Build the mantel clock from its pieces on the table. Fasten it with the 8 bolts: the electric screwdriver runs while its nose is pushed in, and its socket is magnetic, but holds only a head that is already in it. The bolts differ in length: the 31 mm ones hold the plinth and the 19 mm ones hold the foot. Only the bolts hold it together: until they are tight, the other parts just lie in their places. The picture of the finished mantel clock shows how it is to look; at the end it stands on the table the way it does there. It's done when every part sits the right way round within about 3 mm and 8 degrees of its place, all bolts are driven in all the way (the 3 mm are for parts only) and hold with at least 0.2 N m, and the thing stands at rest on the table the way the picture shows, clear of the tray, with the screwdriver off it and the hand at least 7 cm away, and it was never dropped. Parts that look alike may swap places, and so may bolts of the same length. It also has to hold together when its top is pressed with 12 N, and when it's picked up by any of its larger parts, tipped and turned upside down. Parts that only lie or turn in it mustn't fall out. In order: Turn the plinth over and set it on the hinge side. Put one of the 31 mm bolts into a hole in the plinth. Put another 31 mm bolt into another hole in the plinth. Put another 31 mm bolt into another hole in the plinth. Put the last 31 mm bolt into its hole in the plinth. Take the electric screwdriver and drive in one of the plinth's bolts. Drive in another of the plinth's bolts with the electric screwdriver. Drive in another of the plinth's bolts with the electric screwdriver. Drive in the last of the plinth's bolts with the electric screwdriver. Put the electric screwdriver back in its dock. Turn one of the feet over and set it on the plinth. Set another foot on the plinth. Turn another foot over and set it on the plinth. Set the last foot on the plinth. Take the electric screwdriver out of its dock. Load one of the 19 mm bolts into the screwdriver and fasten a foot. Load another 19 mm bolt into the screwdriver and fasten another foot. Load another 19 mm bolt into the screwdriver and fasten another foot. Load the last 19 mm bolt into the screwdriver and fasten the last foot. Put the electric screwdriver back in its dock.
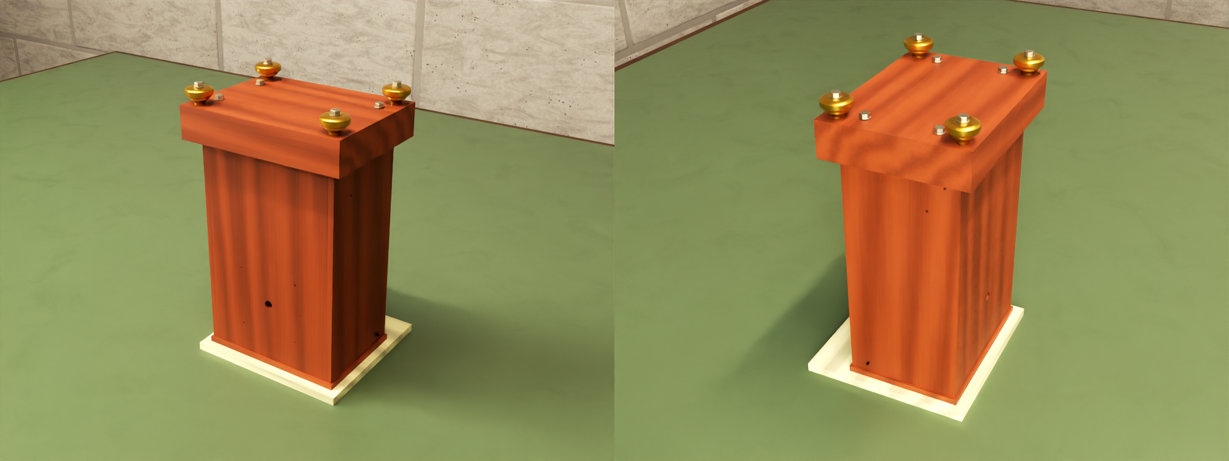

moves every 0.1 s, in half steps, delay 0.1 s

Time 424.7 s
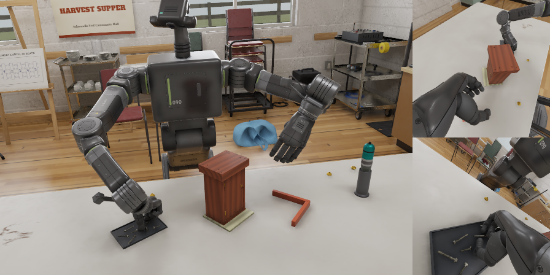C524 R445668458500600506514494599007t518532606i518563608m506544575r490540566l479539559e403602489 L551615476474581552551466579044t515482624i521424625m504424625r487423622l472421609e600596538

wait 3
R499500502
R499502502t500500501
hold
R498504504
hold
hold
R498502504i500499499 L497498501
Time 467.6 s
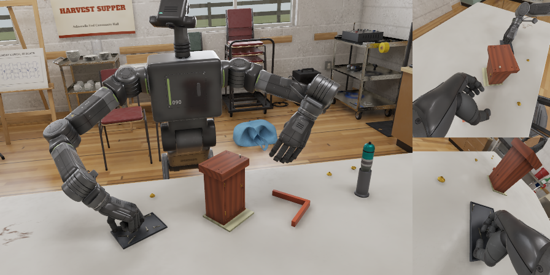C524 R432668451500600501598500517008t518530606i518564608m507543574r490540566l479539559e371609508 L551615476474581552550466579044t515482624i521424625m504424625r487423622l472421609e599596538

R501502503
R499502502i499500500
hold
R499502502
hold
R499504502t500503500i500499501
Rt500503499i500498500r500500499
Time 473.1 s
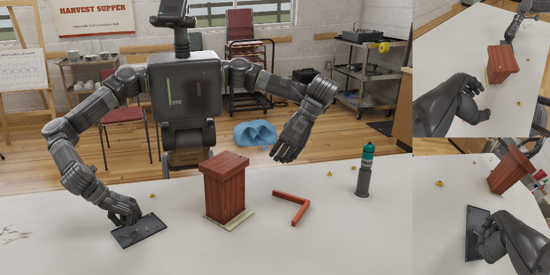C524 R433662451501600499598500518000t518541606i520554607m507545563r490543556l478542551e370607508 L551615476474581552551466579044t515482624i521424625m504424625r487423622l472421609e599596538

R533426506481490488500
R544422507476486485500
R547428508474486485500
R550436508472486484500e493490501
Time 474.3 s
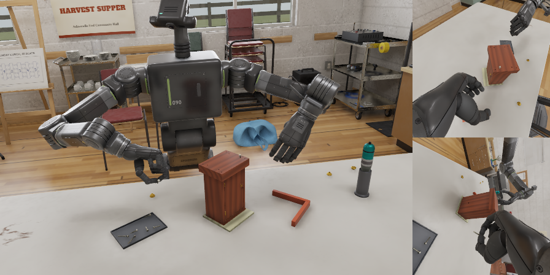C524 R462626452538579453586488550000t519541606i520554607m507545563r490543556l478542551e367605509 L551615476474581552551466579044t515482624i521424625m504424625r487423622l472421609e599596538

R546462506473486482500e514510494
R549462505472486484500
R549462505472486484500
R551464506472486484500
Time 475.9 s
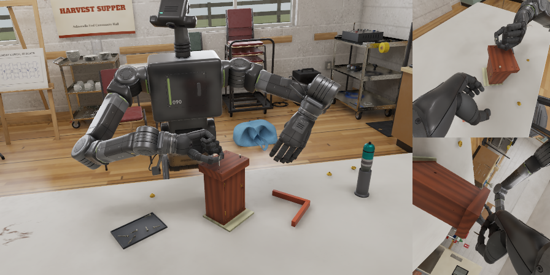C524 R506611454578519440561502579000t519541606i520554607m507545563r490543556l478542551e394622502 L551615476474581552551466579044t515482624i521424625m504424625r487423622l472421609e599596538

hold
hold
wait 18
Rt501503499
hold
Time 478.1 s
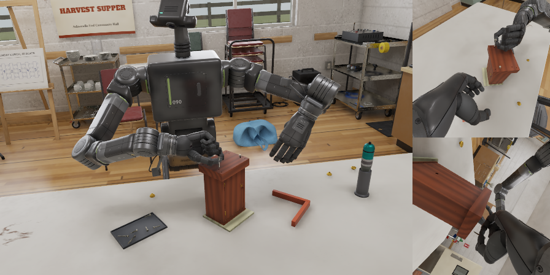C524 R506612453578519440561502579000t519541606i520554607m507545563r490543556l478542551e394623502 L551615476474581552551466579044t515482624i521424625m504424625r487423622l472421609e599596538

hold
hold
Rt499506497i500497499
hold
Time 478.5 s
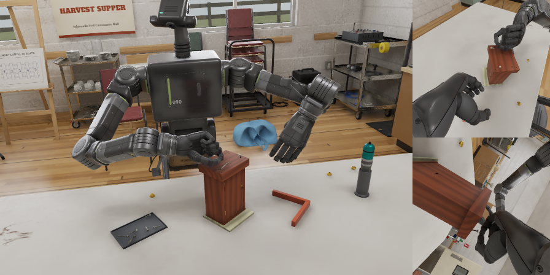C524 R506612453578519440561502579000t519541606i520552606m507545563r490543556l478542551e394623502 L551615476474581552551466579044t515482624i521424625m504424625r487423622l472421609e599596538

hold
Ri500496498
hold
hold
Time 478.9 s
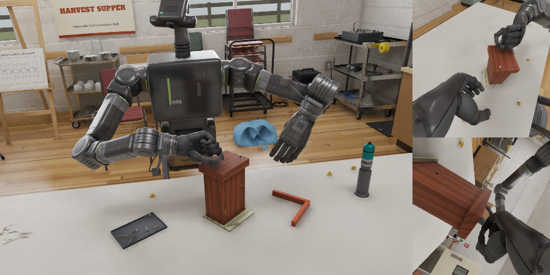C524 R506612453578519440561502579000t518542606i519552607m507545563r490543556l478542551e394623502 L551615476474581552551466579044t515482624i521424625m504424625r487423622l472421609e599596538

hold
hold
hold
hold
hold
hold
hold
hold
hold
hold
hold
hold
hold
hold
hold
R497498501
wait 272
Lt500504501i499496501m500504498r500501499
Lt500512502i497486502m501520487r501514494l501506500
Lt500522501i496480501m501528471r502531477l504525492
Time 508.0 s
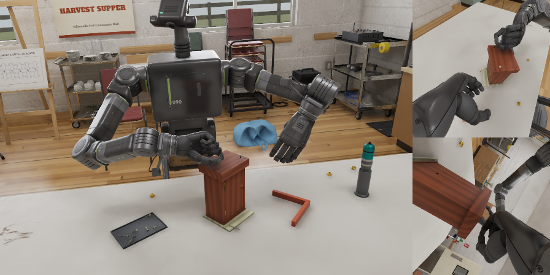C524 R506612453578519440561502579000t518542606i519552607m507545563r490543556l478542551e394623502 L551615476474581552551466579046t515484625i521421626m504426624r487424621l472421609e599596538

Lt501522499i495477497m502527458r502533458l507540470
Lt501518497i497485496m501513464r501521456l505531456
Lr501506473l502514463
Li499497499m501500492r501501490
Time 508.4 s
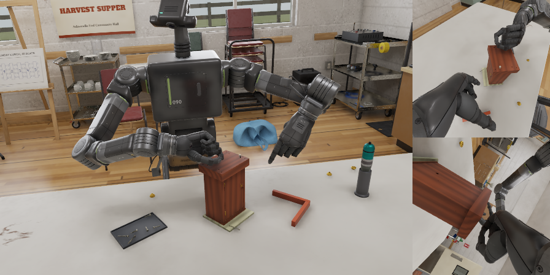C524 R506612453578519440561502579000t518542606i519552607m507545563r490543556l478542551e394623502 L551615476474581552551466579070t516511624i516396624m506456577r490460573l479462567e599596538

Ll501500496
Lr500500498l501500498
Lr500500498l501500498
Lr500500498
Lr500500498
Lr500500498l500500499
L497498501t500497501i500509502r500499497l500499499
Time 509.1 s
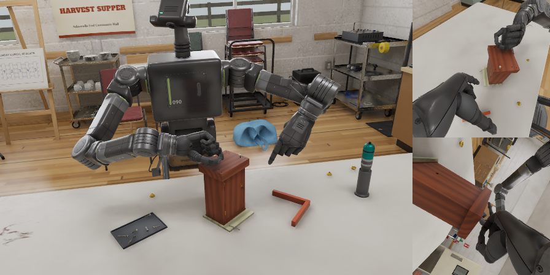C524 R506612453578519440561502579000t518542606i519552607m507545563r490543556l478542551e394623502 L551615476474581552551466579072t516512623i515394624m506456575r490461568l479462561e599596538

L496502498t499491502i500515502r500499498
L491508495t499489501i500516497l500499499
L483520489497502501500t500488500i500512492
L478532482494502504500t500491498i500511485
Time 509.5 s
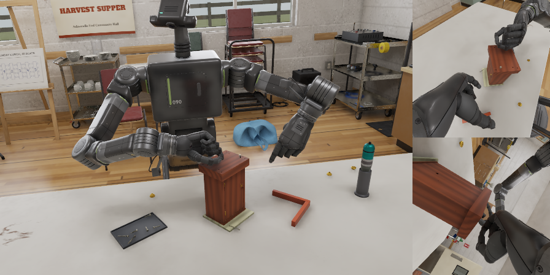C524 R506612453578519440561502579000t518542606i519552607m507545563r490543556l478542551e394623502 L550617475473581552551466579053t515502625i515412623m506456575r490460566l479461560e599597538

L470546476491504504500t500491493i501511486
L463558472488506505500t500488486i501510491
L459562466487506507500t501489484i502510496
L460564459485506508500t501489488i501510499
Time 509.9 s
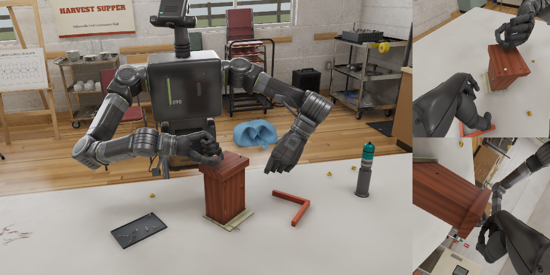C524 R506612453577519440561502579000t518542606i519552607m507545563r490543556l478542551e394623502 L543630468472584547556475579030t516486612i516427608m506456575r490460566l479461559e594604535

L462564451485508508500t501490495i501512500
L465562446482508509500t501490498i501505500
L467556441482508509500t501490500i501505500
L468554439482508509500t501493500
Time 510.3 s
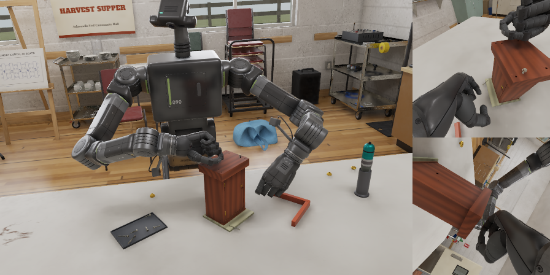C524 R506612453577519440561502579000t518542606i519552607m507545563r490543556l478542551e394623502 L536642457469587539561486578014t517476607i518436608m507456574r490460566l479461559e588610531

L468552439485508508500t501493500i500502500
L467550441486506506500t500501498i501505498m500500499r500500499
L467548450487504504500t500495496i501509495m500500497r500500497l500500497
L467544463489504503500t500491495i502513493
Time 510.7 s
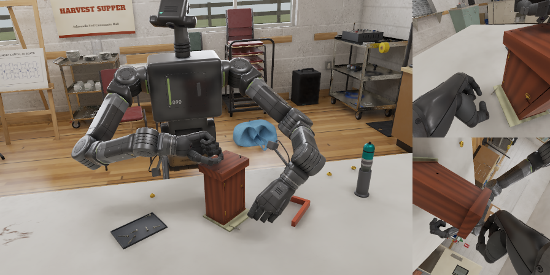C524 R506612453577519440561502579000t518542606i519552607m507545563r490543556l478542551e394623502 L528655442466589532566499575005t518470605i519443606m507456573r490460565l479461559e574615520

L468538484492504503500t501491497i501508496m500500497r500500497
L470530501495502502500t500502502i498492505m500500502r500500502l500500502
L476524512t500505503i498489506r500500502l500500502
L481516515t499505503
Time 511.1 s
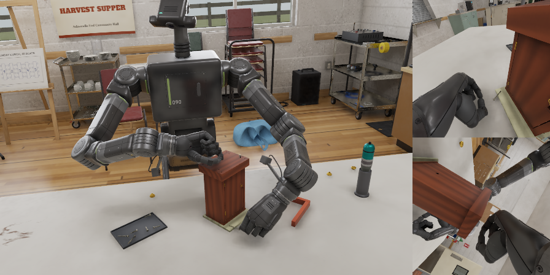C524 R506612453578519440561502579000t518542606i519552607m507545563r490543556l478542551e394623502 L523663441465589529568502574000t518464604i519445606m507456572r490460564l479461558e569617519

L486510513t500502502r500500501l500500501
L494504508
L497500505
hold
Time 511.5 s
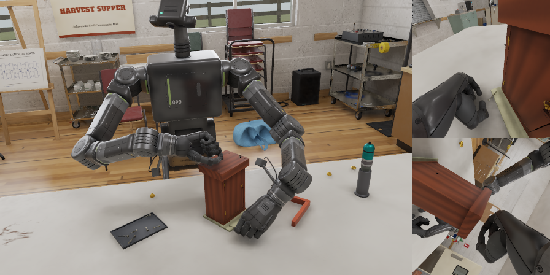C524 R506612453578519440561502579000t518542606i519552607m507545563r490543556l478542551e394623502 L520665442465589529568503574005t518467606i518439608m507456574r490460566l478461559e569620521

L499498502
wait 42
L498498504
L495500506e505498503
L490502511
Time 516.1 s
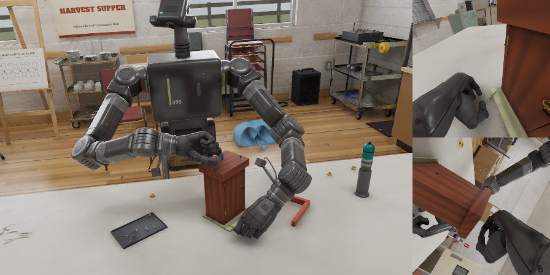C524 R506612453578519440561502579000t518542606i519552607m507545563r490543556l478542551e394623502 L520665443465589529568503574005t518468607i518439608m507456574r490460566l478461559e569620521

L485504517499498502500
L481508520
L483510516
L487510512
